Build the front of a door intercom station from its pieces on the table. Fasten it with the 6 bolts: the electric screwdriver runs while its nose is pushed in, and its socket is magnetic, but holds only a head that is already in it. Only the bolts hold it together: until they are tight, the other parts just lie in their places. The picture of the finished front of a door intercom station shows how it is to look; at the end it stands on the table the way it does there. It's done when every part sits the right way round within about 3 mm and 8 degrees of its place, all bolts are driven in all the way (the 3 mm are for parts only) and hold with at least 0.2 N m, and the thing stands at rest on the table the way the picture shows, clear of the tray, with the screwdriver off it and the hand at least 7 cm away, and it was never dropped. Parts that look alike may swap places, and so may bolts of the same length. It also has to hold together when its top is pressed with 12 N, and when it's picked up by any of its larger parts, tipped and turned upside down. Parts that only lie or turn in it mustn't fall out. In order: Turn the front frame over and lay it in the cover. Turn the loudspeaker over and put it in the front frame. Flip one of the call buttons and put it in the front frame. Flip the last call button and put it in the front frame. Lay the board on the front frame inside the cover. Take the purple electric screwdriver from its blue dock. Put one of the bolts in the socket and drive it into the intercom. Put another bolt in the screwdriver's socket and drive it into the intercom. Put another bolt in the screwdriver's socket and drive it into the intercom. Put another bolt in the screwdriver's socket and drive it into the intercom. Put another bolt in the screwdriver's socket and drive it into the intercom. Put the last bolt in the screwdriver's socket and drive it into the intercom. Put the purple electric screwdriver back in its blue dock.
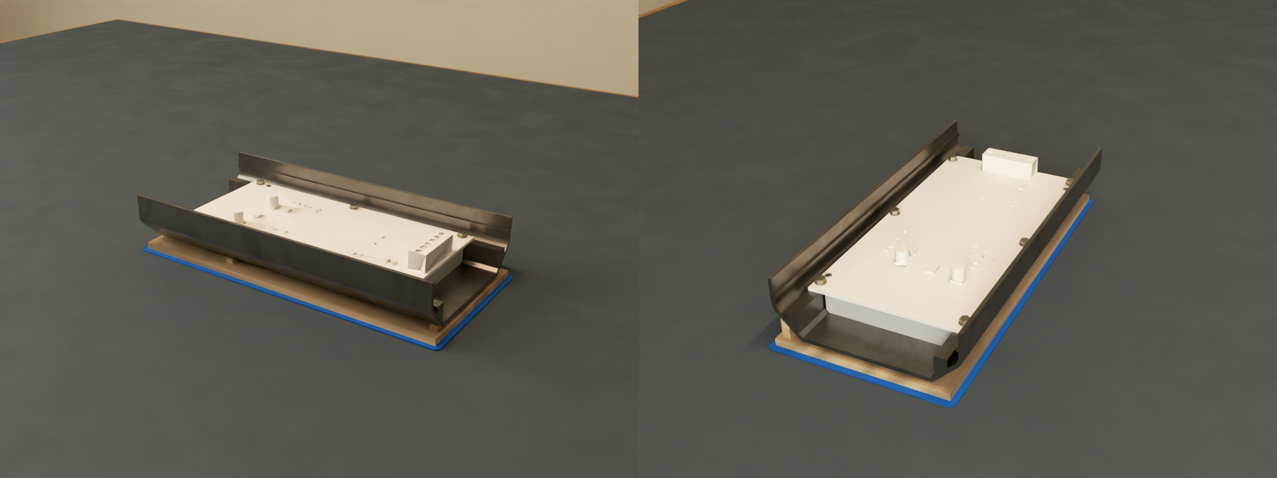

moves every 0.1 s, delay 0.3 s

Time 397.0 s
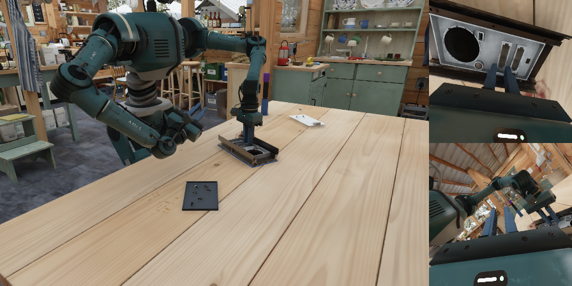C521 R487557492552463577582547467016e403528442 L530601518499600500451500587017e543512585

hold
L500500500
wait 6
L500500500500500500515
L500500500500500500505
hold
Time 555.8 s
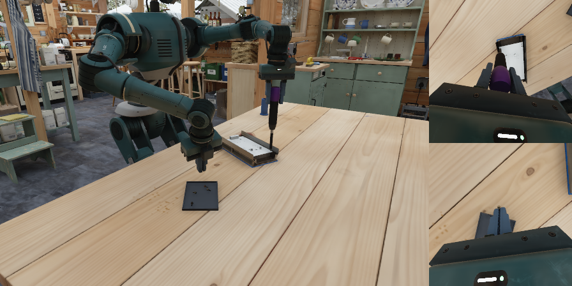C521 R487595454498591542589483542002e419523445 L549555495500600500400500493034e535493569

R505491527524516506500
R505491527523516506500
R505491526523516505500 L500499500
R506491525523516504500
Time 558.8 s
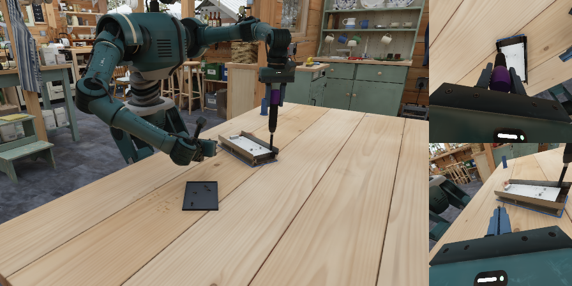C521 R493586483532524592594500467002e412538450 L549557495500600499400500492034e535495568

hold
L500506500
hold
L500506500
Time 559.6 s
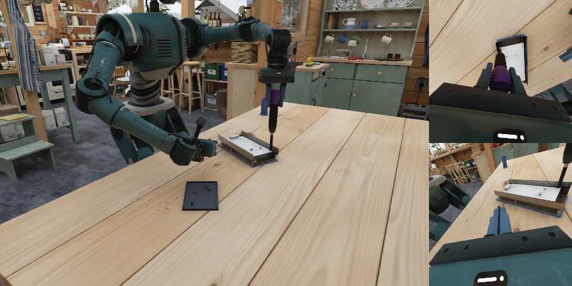C521 R493586483532524592594500467002e412538450 L549558495500600499400500492034e535495568

hold
hold
hold
hold
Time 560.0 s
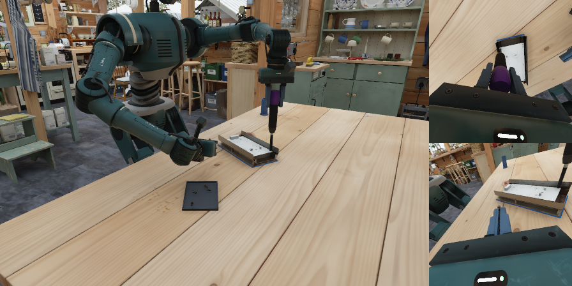C521 R493586483532524592594500467002e412538450 L549558495500600500400500492034e535495568

hold
L500505500
hold
hold
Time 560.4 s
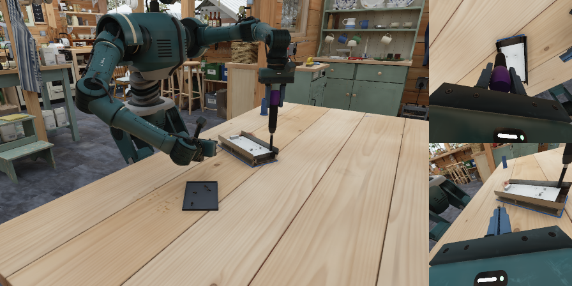C521 R493586483532524592594500467002e412538450 L549558495500600500400500492034e535495568

hold
hold
hold
hold
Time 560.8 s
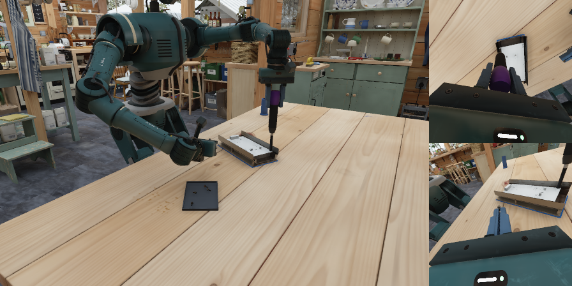C521 R493586483532524592594500467002e412538450 L549558495500600500400500492034e535495568

hold
hold
hold
hold
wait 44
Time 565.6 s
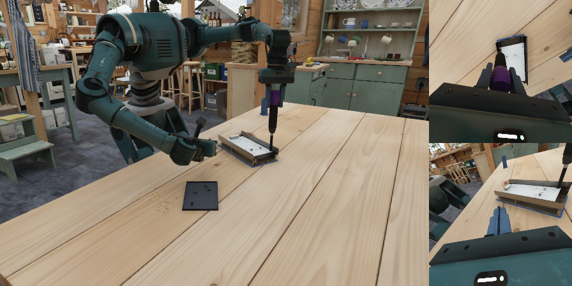C521 R493586483532524592594500467002e412538450 L549558495500600500400500492034e535495568

hold
hold
hold
hold
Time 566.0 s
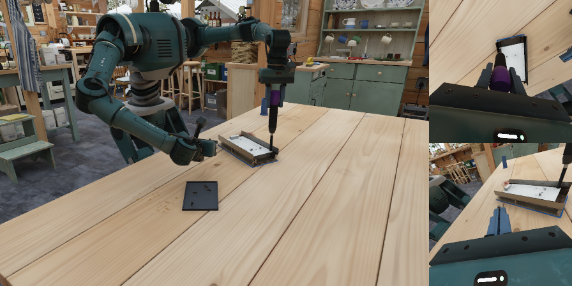C521 R493586483532524592594500467002e412538450 L549558495500600500400500492034e535495568

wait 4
L500503500
L500500500
L500497501
L500493501
L500487501
L497481500
L491480498
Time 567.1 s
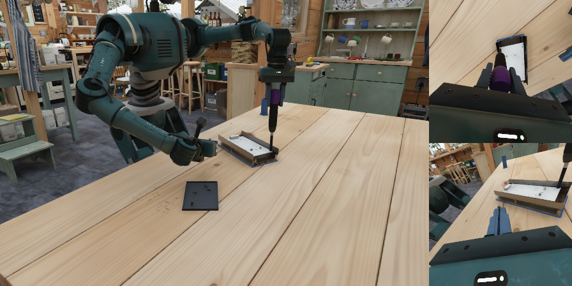C521 R493586483532523592594500467002e412538450 L549557495500600499400500493034e535494569

L483480496
L474481494
L466483494
L457485493
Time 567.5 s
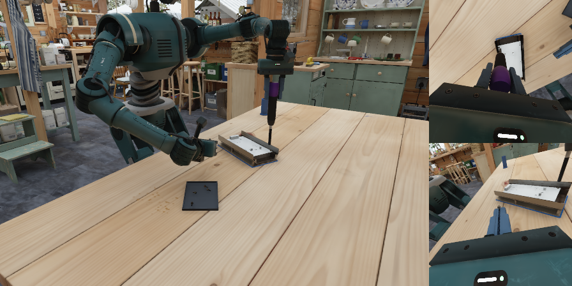C521 R493586483532523592594500467002e412538450 L546550495500600499400500492034e535491569

L452486491e488485491
L451487490
L450487490
L450487490
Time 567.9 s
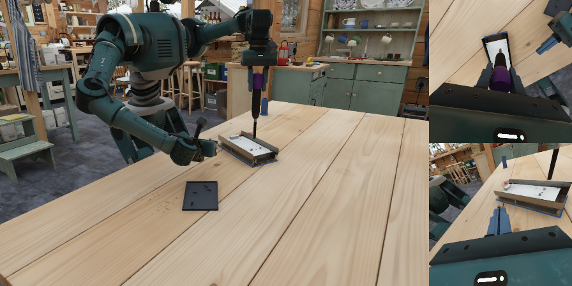C521 R493586483532523592594500467002e412538450 L530543491500600499400500493034e532486567

L452488490
L457489491
L465493494
L474498496
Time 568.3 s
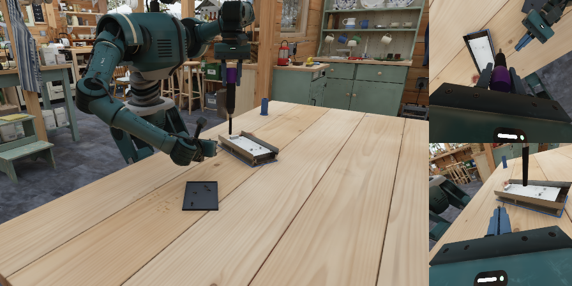C521 R493586483532523592594500467002e412538450 L508538487500600500400500493034e525481561

L484503497
L492507499
L497507500
L500505500
